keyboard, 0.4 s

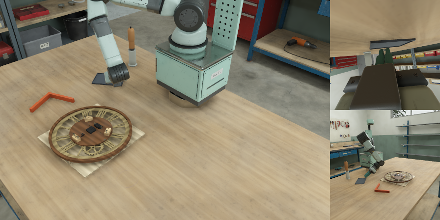R -225 750 1195, -23 60 77, -96 0 -29, 6. Camera 791, 1 62 79, 100 -2 0

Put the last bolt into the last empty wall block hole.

> a19 r19 s69 k14 e1 l4 x6
